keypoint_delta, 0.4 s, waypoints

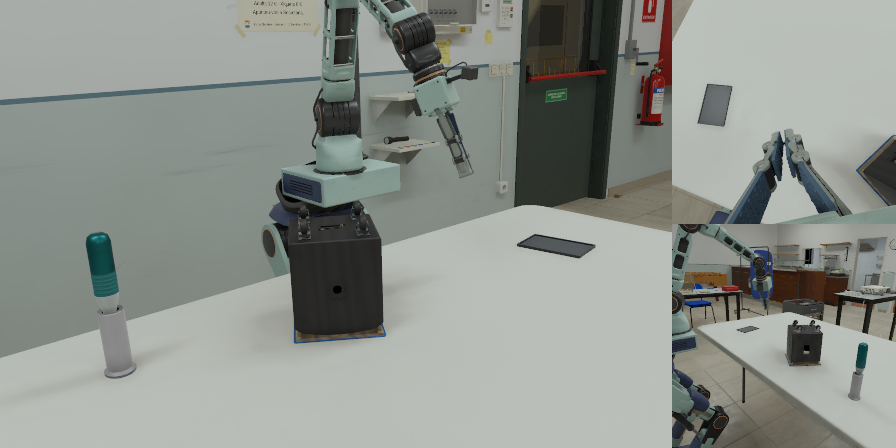R 247 227 1141, 33 93 -17, -38 -3 -92, 6. Base. Camera 1216, -1 28 96, 100 5 0

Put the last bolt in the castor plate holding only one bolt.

R333489480532466433527465449
